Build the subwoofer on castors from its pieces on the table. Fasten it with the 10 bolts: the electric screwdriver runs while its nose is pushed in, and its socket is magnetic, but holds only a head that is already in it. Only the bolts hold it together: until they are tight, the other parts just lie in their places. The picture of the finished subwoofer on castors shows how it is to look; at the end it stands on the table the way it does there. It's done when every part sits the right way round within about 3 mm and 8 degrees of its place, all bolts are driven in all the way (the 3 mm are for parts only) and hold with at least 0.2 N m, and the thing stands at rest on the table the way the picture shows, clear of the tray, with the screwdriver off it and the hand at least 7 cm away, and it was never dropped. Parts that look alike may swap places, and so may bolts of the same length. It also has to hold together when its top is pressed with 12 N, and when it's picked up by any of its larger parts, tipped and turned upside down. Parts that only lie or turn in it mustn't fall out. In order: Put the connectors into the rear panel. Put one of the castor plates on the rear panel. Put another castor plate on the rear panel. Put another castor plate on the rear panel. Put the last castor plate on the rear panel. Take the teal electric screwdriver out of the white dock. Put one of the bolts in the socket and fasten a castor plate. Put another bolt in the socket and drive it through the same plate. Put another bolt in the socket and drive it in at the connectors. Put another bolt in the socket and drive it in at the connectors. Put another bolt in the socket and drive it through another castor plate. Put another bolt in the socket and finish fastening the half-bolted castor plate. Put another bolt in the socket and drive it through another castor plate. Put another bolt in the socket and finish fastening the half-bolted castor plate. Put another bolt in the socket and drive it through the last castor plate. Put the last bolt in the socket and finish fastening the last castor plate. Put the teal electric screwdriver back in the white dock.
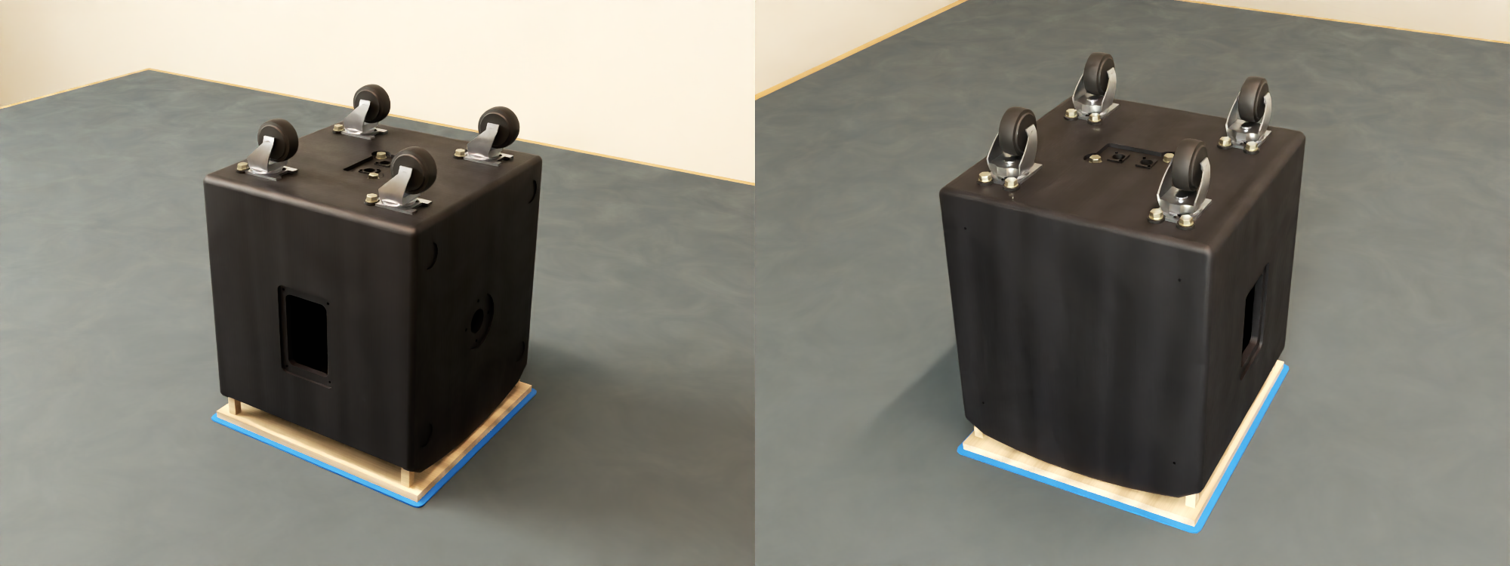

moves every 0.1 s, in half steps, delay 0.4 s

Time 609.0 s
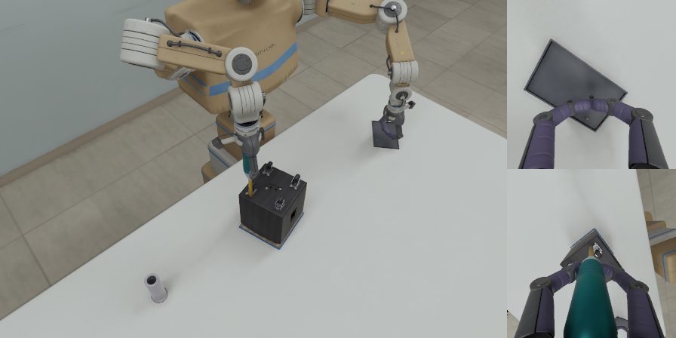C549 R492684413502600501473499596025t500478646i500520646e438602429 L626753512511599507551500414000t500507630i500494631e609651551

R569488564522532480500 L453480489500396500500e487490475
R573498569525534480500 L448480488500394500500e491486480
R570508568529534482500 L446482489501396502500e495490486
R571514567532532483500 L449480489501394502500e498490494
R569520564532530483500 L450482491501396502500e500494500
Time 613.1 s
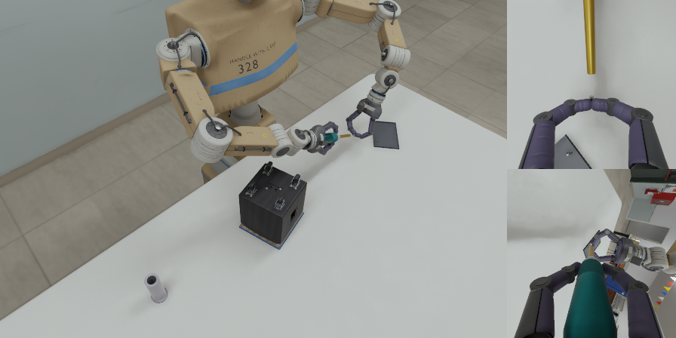C549 R563724479566549557523415547025t500478646i500520646e467665422 L588744501462586466433500574000t500507630i500494631e613664577

R503500500485490489500
R500496503495496496500e508492501 L497496500
R495492506511508509500
R495496503519516516500
R498500497519516516500
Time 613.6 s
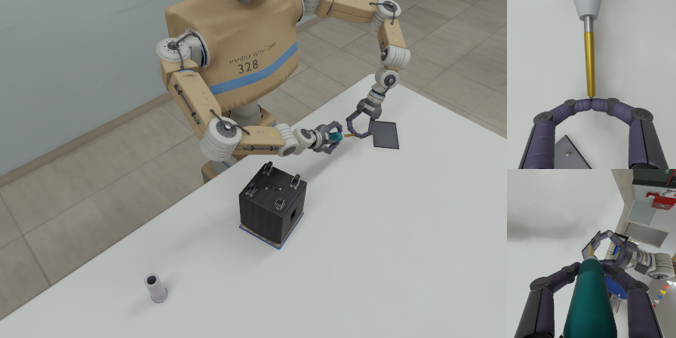C549 R567727482566549557518416551025t500478646i500520646e472668425 L588744501462586466433500574000t500507630i500494631e613664577

R499498496506504505500
R500492500490492492500
R497492502480484482500
R494498502480484482500
R496500498494496495500
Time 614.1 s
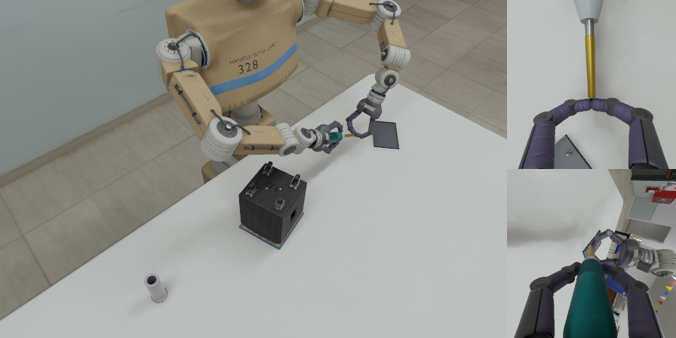C549 R567727483566549556527414544025t500478646i500520646e472668425 L588744501462586466433500574000t500507630i500494631e613665577

R500496497510508510500
R498494501520516518500
R495494506520516518500
R494498502505504504500e501498502
R498500497490492490500
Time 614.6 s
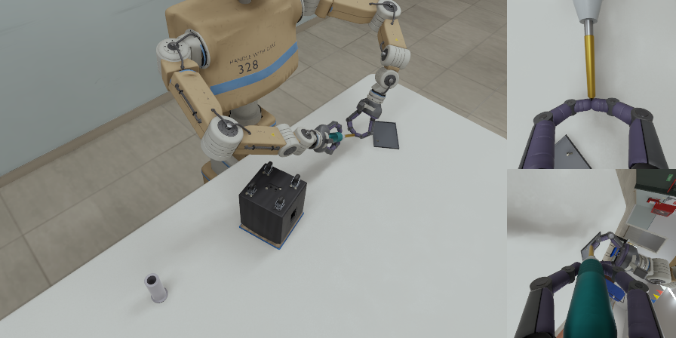C549 R568727483566549557515417554025t500478646i500520646e473668425 L588744501462586466433500574000t500507630i500494631e613665577

R500496497480484482500
R501492502480486482500
R498492501494496495500
R496496501509508509500
R496498501519514516500 L496496501
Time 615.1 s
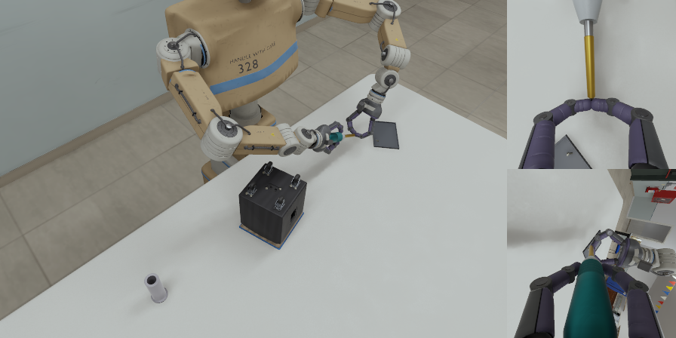C549 R568727483566549556524415547025t500478646i500520646e473668426 L588744501462586466433500574000t500507630i500494631e613664577

R497500502519516516500
R498498501512510511500
R498498501505504504500 L497498500i500510493
hold
hold
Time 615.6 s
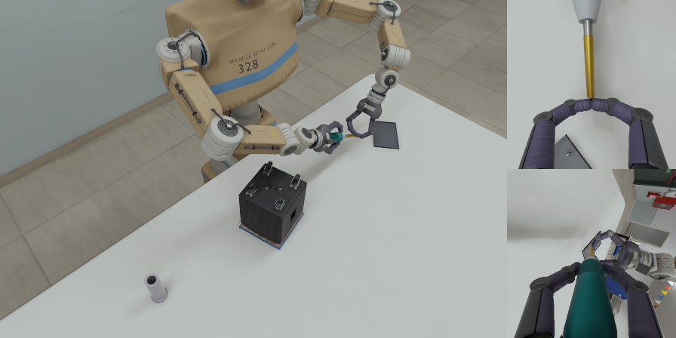C549 R568727483566550556523415548025t500478646i500520646e473668426 L588744501462586466433500574000t500507630i500494631e613664577

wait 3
R497496502499498498500
R496494501493494493500
R496494501485488486500
R496496501480484482500
R494498502482486485500 L498496501
